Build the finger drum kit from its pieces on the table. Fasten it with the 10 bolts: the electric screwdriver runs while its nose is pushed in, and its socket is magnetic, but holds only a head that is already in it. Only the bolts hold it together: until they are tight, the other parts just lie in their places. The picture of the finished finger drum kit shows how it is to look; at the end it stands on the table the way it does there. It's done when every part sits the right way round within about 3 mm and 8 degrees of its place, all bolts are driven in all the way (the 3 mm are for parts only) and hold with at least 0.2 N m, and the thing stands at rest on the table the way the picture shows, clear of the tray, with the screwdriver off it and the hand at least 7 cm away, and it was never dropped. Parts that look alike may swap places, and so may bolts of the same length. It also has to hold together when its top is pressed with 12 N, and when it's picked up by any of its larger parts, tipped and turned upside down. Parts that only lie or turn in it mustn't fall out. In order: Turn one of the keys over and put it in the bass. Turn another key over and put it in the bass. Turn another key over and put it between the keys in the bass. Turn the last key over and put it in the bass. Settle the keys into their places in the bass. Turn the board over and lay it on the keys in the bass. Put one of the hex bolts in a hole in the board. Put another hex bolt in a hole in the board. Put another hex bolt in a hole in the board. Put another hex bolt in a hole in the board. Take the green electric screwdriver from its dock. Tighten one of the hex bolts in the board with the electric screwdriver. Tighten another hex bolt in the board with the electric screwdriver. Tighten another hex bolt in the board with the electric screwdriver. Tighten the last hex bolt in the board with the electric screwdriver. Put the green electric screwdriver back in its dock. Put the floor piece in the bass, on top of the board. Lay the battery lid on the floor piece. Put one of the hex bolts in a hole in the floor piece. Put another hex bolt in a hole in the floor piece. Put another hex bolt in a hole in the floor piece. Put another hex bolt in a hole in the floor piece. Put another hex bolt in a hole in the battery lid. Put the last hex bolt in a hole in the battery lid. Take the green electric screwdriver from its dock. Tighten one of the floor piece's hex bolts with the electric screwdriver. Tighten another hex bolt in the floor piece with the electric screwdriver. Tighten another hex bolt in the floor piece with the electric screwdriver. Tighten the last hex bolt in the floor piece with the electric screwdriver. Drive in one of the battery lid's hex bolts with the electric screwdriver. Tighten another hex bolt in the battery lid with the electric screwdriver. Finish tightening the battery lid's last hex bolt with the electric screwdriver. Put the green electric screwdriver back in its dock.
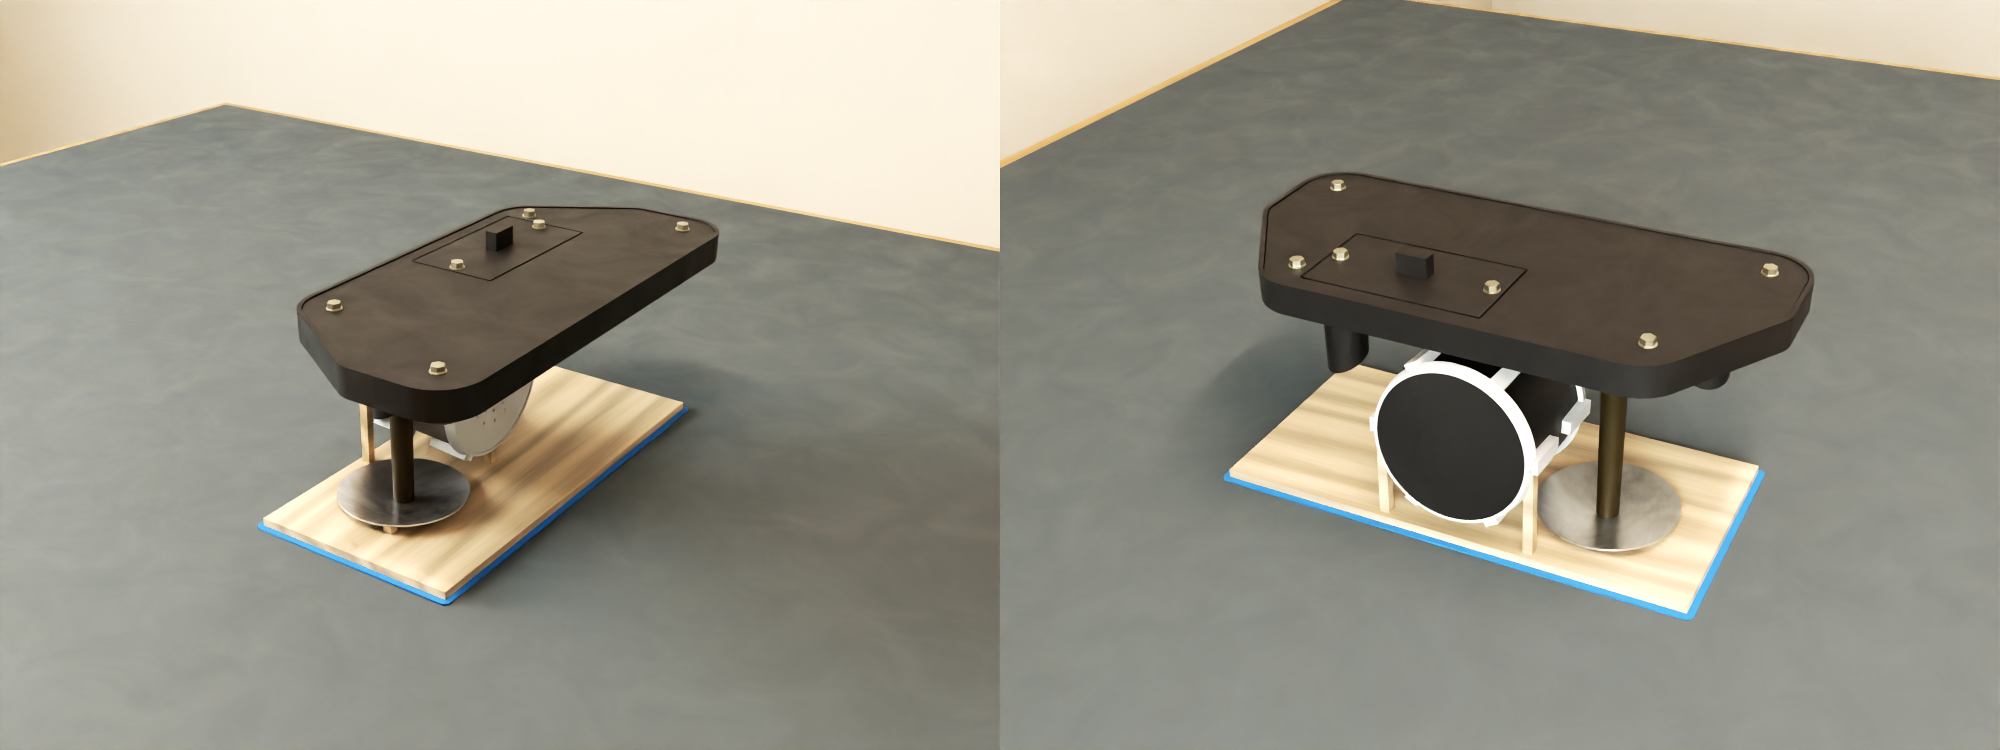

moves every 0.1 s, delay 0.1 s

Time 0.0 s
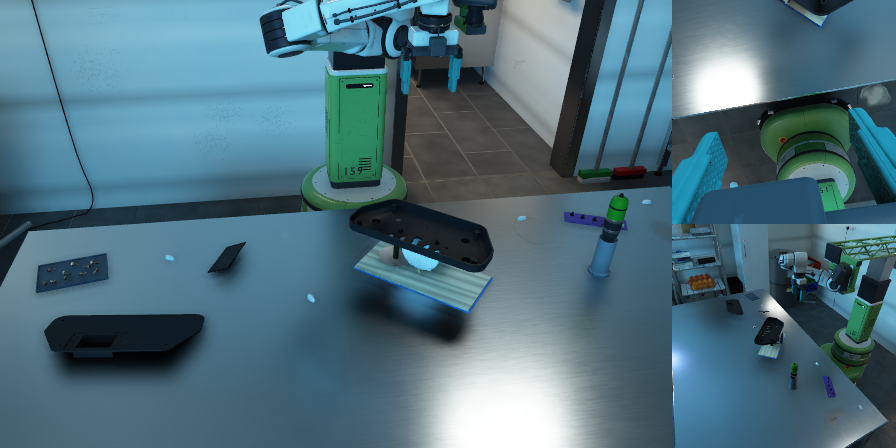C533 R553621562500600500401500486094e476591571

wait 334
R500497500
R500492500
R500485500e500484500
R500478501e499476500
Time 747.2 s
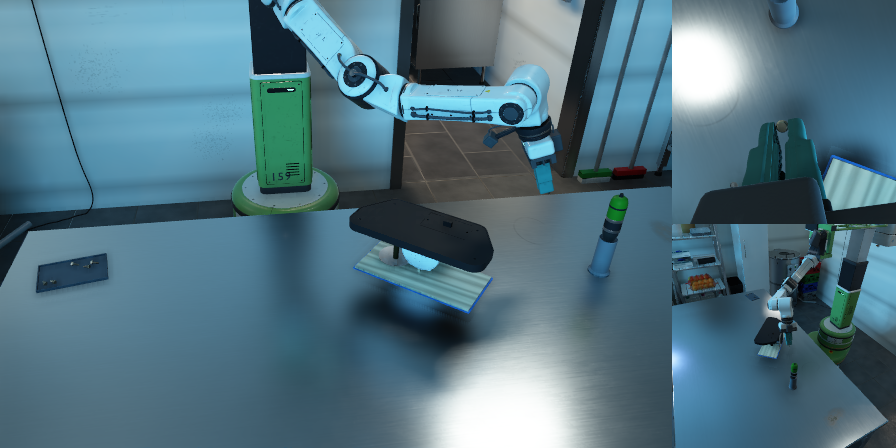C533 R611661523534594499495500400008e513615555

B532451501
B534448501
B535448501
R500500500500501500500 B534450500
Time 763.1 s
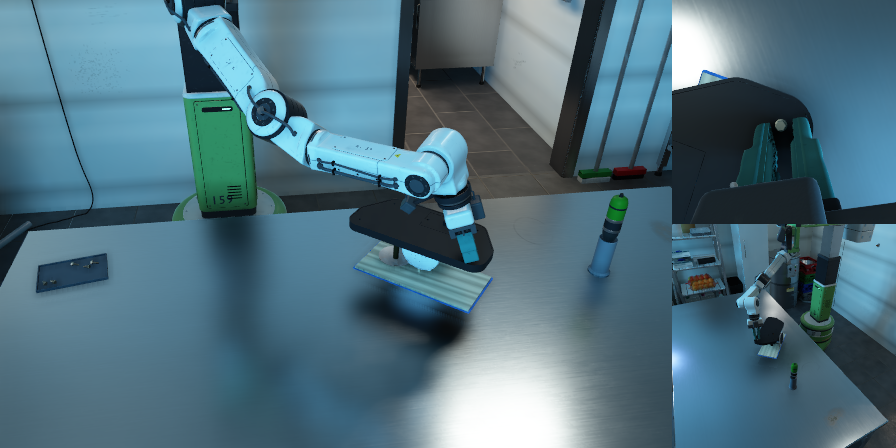C533 R570676487534594499495501400015e474620523

R493484501499499500500
R483483503499498500500
R469486505498497501500
R459490507497495502503
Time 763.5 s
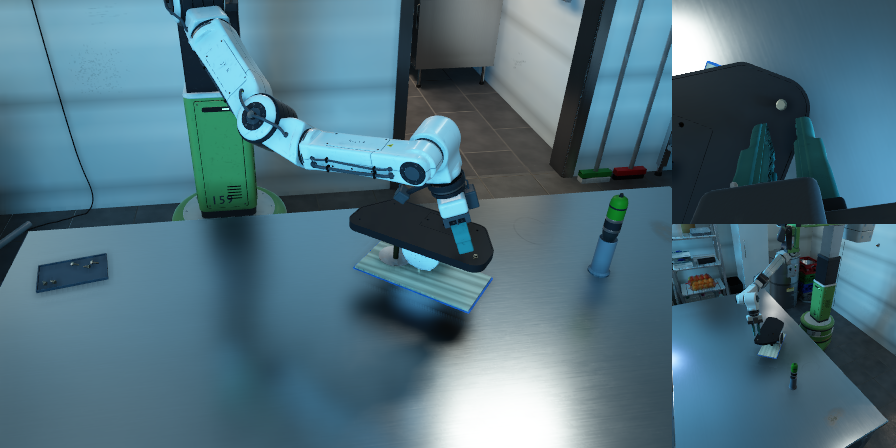C533 R561669488533594497498498400022e466623520

R450493509497493503500
R446494510497492503504
R444496509497491503500e455524502
R444500509497491504503
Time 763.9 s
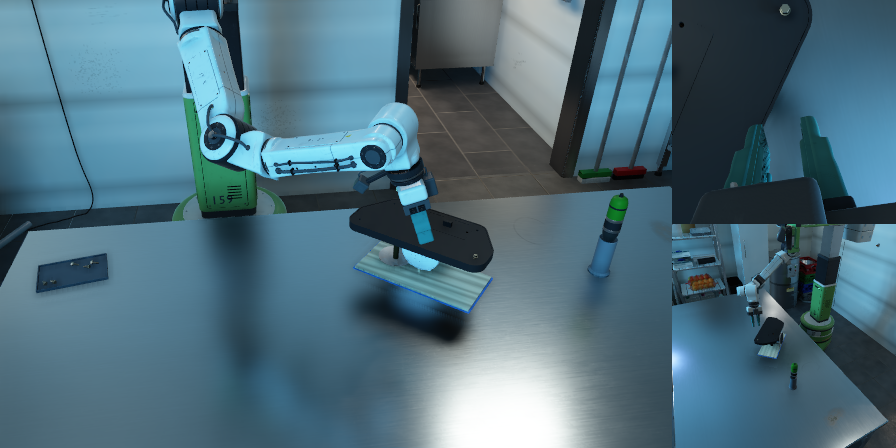C533 R541667492531595496508493401026e447634519

R444502509496491504500
R444503509496490504503
R444505509496490505500
R444506509496489505503e453506506
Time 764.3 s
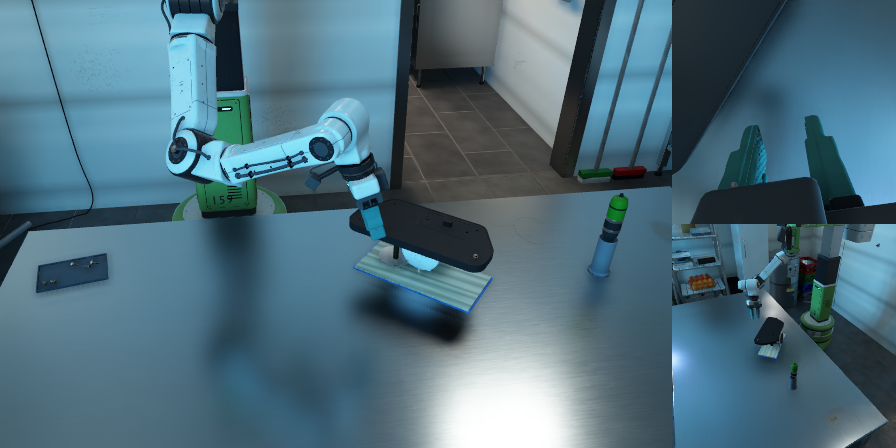C533 R518668495526596493522487403032e428642523

R444506509496489505500e447497502
R443506509497489505504e446495504
R443507510497489505500e446492505
R442507509497488505503e446490508
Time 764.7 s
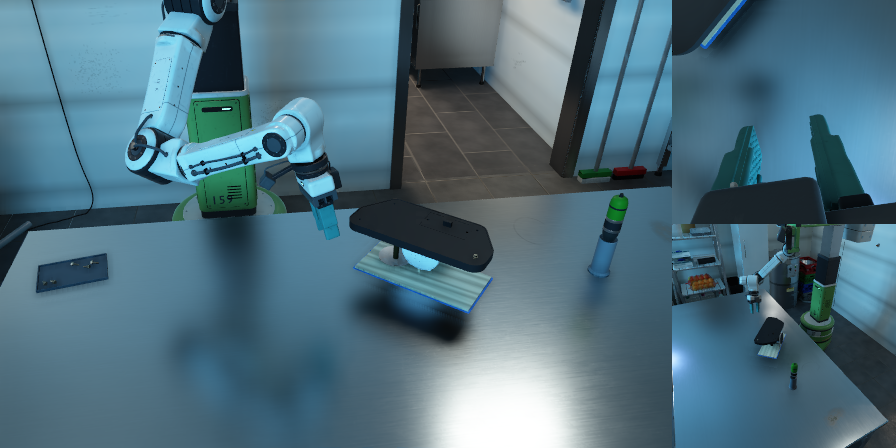C533 R494671499522597491538483409039e406641525

R442508509497488506500
R443508510497488506500
R444508510497488506500
R443508509497488506500
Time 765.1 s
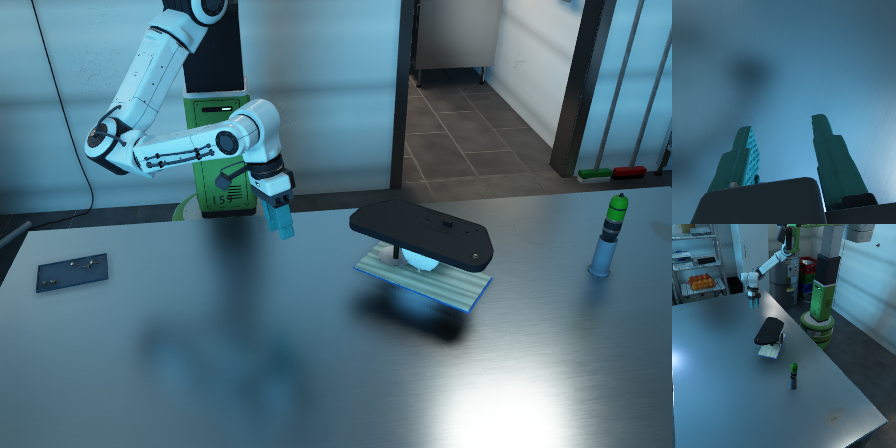C533 R470674503516598489554482418042e384639534

R443509509497488506500
R443510509497488505505
R444511510498489505500
R444510510498489506500
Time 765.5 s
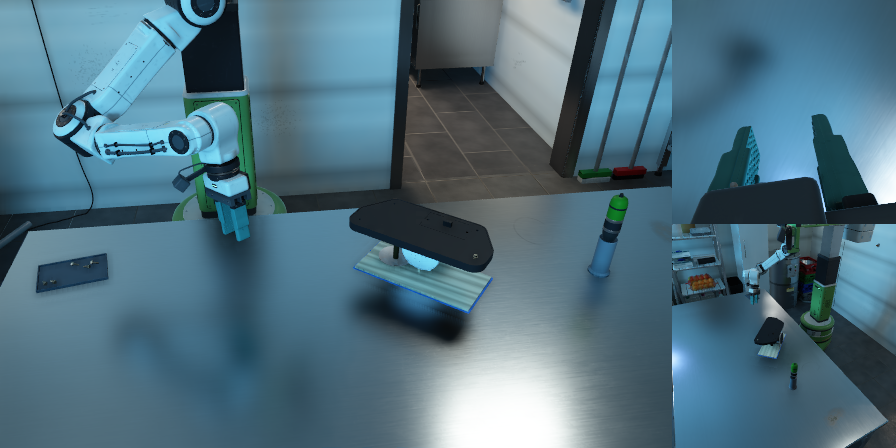C533 R446678507511598487569483429042e365633548

R445510510498489506500
R445510510498489505497
R446511510498489505500
R446511509498489505500
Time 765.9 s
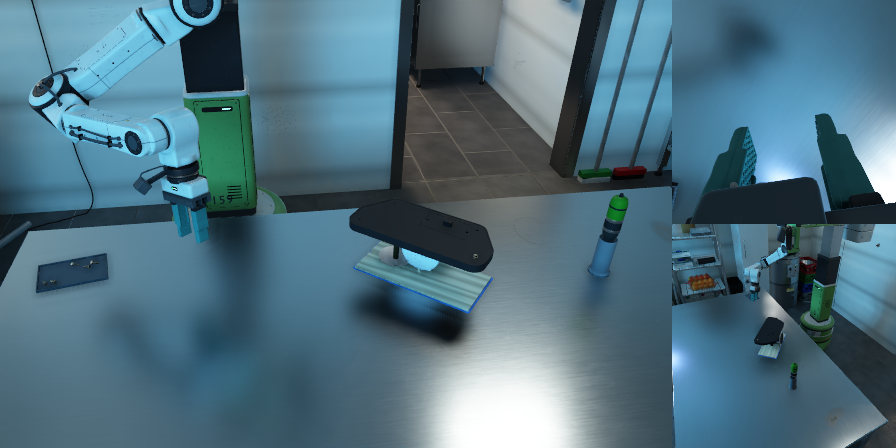C533 R423683511505599484580486442047e349623564

R445512508499490506507
R445512508499490505500
R446512508499490505500
R446512509499491505500
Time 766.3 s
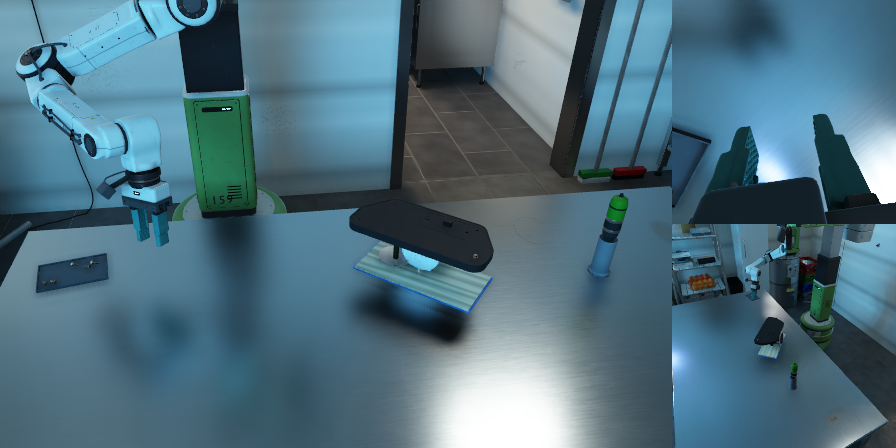C533 R397689515500598483590493457044e340612580

R445513509499492504500
R445513509499492504500
R448512508499492504500
R452512508499493504500
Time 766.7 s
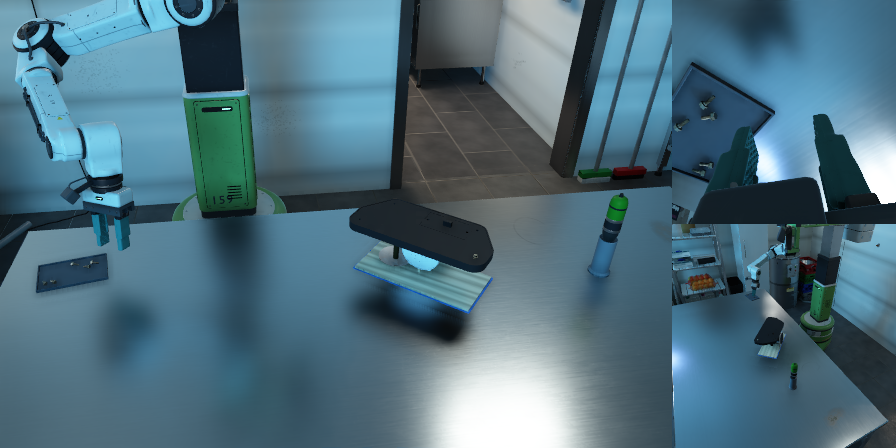C533 R377694518496598481594497467044e336603592

R459513507499495503500
R468514505499496502500
R480515503500497501500
R491514501500499501500
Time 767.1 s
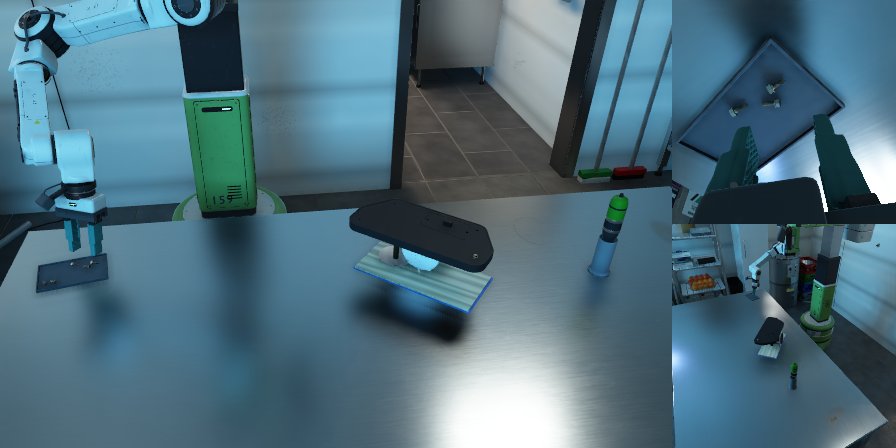C533 R363700520495598480596500473044e336601597

R498510501
hold
R500501500
hold
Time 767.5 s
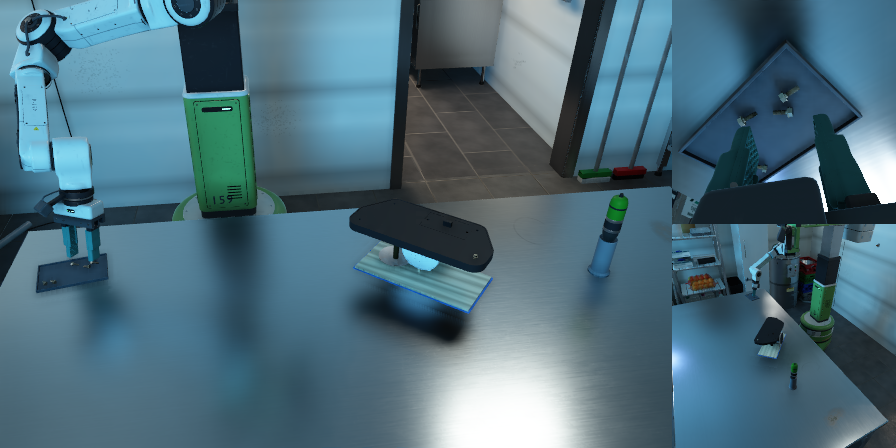C533 R363703520494598480596500473044e336602597

hold
hold
R500499500
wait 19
R500501500501500500495
R500502500503500499500
R500503500504500499495
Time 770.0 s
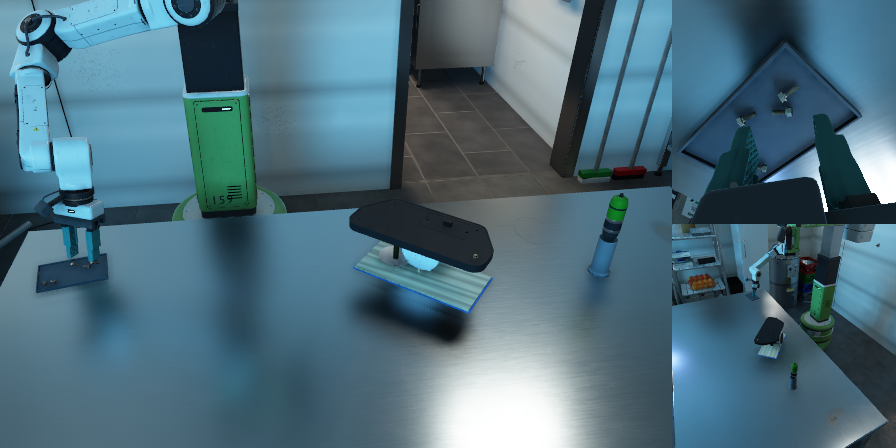C533 R363703520495598482596500473044e336602596

R500503501504500499500
R500503501504500498500
R500503500505500498500
R500503500505499499500
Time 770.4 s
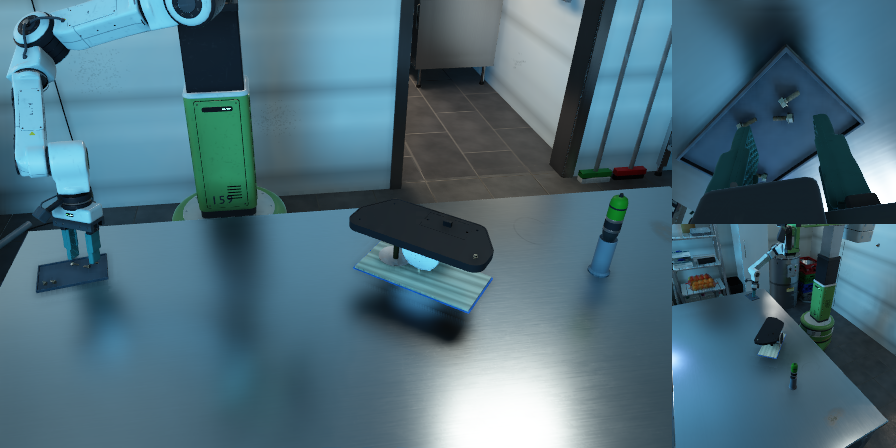C533 R363704521497599487596500473044e336602592

R500503501504500499500
R501503501504500499495
R500504500505500499500
R500504500505500499500
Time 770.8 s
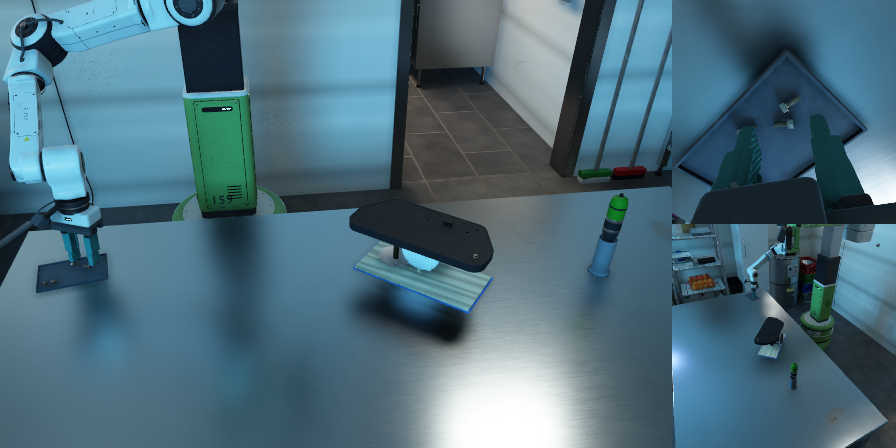C533 R363706521498600494596500473039e336603588

R500503500504500499495
R501504500503500499495
R500505501502500499495
R500506501501500499495
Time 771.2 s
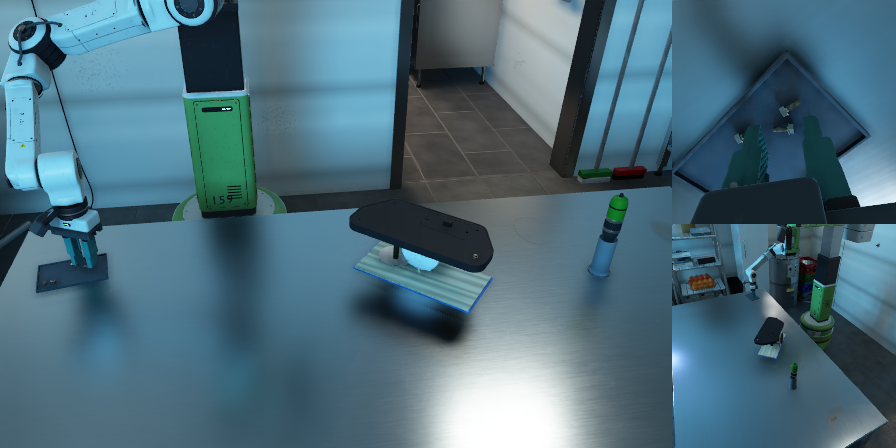C533 R363708521499600500596500473026e337604585

R500506500500500500495
R501505500
hold
hold
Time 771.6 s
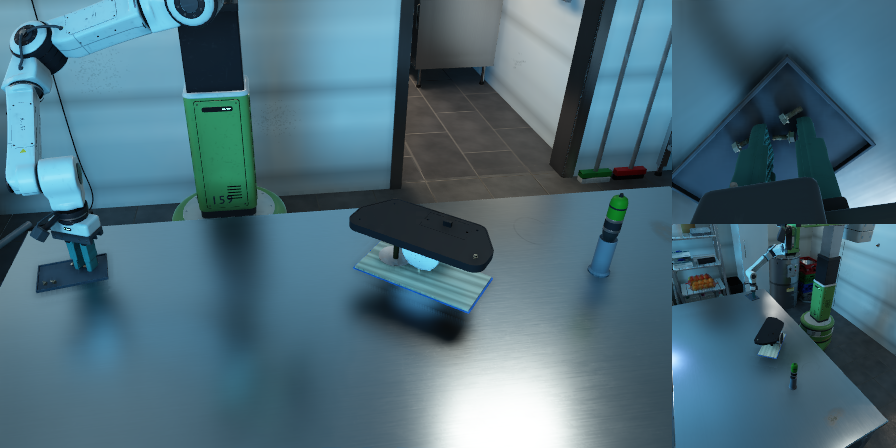C533 R363710521500600500596500473021e337605585

R499500500
hold
hold
R501500500500500500497
hold
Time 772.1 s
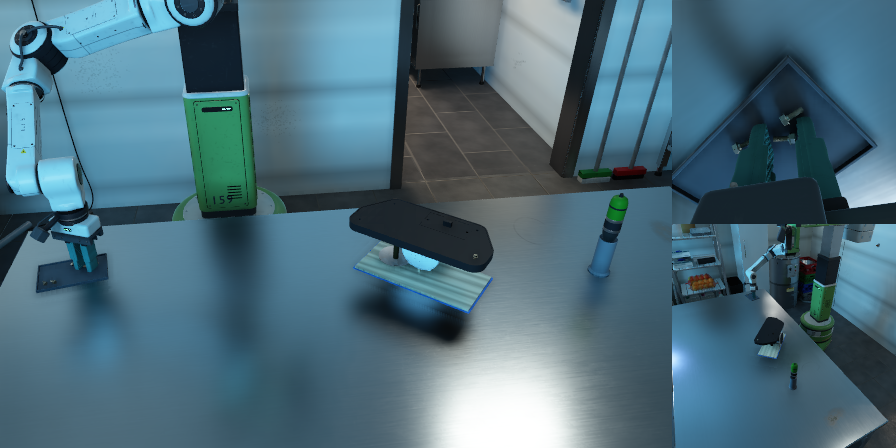C533 R363710521500600500596500473021e337605585

hold
R500499500500500500497
R500499500500500500497
hold
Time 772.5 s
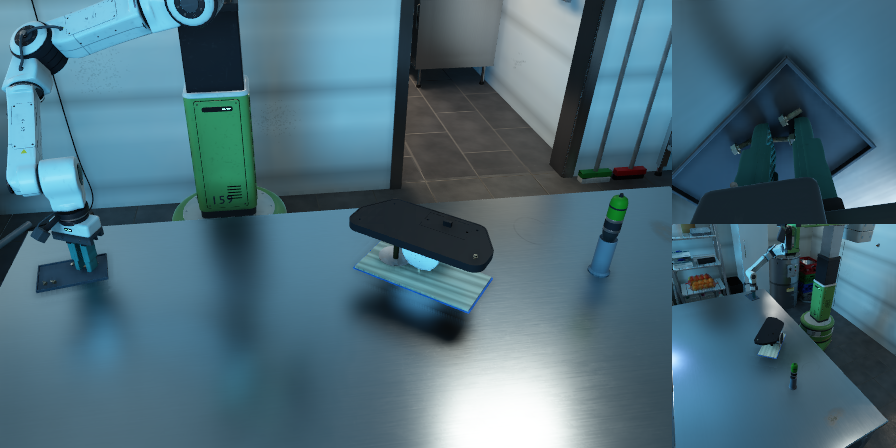C533 R363710521500600500596500473017e337605585

R499500500500500500497
hold
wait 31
R501498500
R500494500500499500500
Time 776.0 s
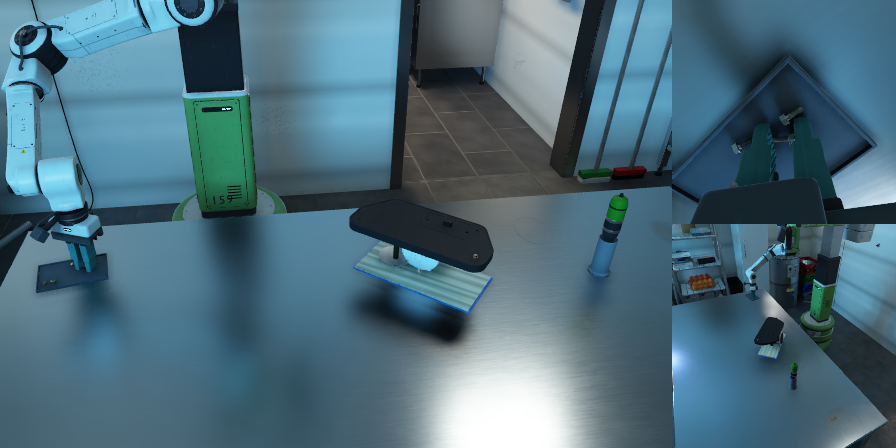C533 R363710521500600500596500473017e337605585

R500491500500497500500
R500492500500491500500
R500495499500485500500e499496499
R500498498500480500500
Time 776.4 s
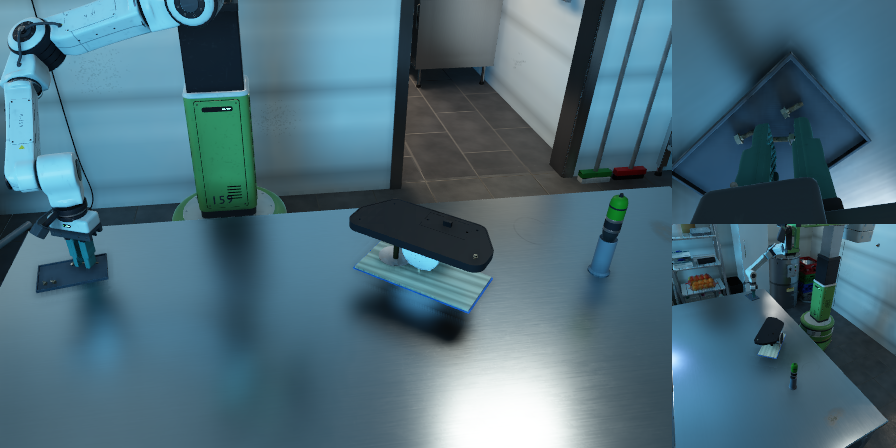C533 R363707521500600500598500482017e337603585

R500499498500476500500
R500499498500473500500
R500499498500472500500
R500499498500471500500
